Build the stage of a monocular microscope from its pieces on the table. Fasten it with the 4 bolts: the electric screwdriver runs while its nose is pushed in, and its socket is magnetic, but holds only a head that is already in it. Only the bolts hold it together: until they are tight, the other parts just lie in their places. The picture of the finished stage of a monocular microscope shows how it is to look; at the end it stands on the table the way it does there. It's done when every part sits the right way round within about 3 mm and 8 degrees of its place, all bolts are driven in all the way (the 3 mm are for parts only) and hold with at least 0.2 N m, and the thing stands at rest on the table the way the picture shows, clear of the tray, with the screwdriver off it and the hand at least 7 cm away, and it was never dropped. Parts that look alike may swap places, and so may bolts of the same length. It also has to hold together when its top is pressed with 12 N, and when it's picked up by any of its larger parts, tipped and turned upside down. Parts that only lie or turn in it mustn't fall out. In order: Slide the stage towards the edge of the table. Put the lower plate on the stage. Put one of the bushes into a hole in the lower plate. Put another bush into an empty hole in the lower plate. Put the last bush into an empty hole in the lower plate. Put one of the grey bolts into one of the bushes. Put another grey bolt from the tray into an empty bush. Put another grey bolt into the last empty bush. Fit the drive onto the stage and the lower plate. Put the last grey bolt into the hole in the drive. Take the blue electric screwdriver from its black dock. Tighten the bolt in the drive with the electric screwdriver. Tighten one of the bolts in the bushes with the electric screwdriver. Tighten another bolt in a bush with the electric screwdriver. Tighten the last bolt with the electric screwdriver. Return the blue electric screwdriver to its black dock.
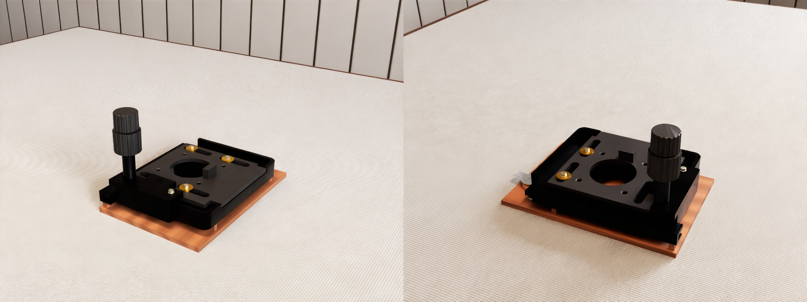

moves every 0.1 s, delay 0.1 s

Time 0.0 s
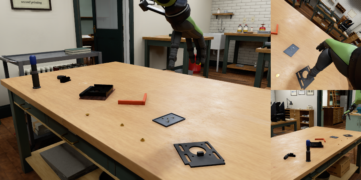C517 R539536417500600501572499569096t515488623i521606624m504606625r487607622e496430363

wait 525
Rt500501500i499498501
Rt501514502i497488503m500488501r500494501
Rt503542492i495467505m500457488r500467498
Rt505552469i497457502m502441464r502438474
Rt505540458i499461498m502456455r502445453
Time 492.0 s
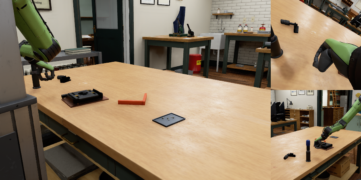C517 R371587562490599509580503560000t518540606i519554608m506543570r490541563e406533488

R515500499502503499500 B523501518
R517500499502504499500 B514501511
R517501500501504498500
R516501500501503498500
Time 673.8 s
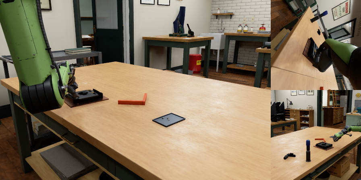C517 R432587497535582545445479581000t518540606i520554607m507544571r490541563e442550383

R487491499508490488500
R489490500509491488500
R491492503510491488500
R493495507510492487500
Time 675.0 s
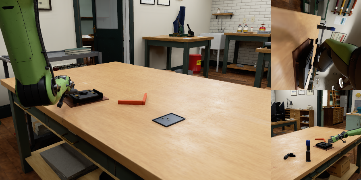C517 R429591521549546574420491559000t518541606i520554607m507544571r490541563e434551401

hold
hold
R500501499
hold
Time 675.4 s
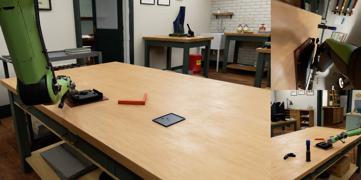C517 R429591521549546574420491559000t518541606i520554607m507544571r490541563e434551401

hold
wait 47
R500501499501500499500
R502503499
R502503499501500499500
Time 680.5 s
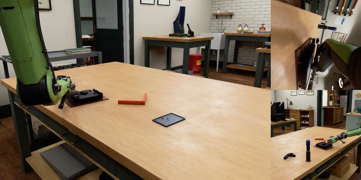C517 R429592520549545575419491558000t518541606i520554607m507544571r490541563e434551401

hold
hold
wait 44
R500501499501500500500
R500502500
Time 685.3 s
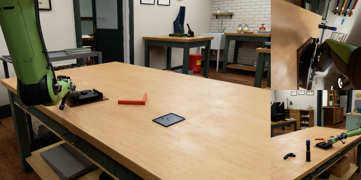C517 R429592520549544575419491558000t518541606i520554607m507544571r490541563e434551401

hold
hold
R499501500
hold
R500501500
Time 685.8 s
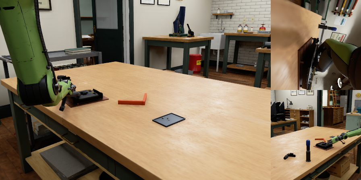C517 R429593520549544575419490558000t518540606i520554607m507544571r490541563e434551401

hold
hold
hold
hold
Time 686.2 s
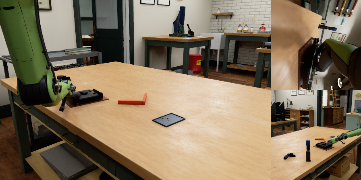C517 R429593520549544575419490558000t518541606i520554607m507544571r490541563e434551401

hold
hold
hold
hold
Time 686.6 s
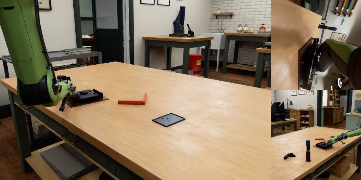C517 R429593520549544575419490558000t518541606i520554607m507544571r490541563e434551401

hold
hold
hold
hold
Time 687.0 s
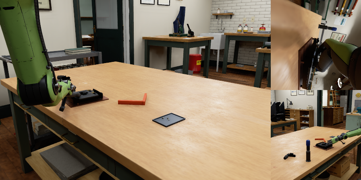C517 R429593520549544575419490558000t518541606i520554607m507544571r490541563e434551401

hold
hold
hold
hold
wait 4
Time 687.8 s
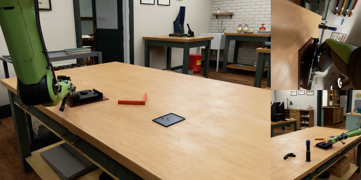C517 R429593520549544575419490558000t518541606i520554607m507544571r490541563e434551401

hold
hold
hold
Ri500499500
Rt500498500i500501500
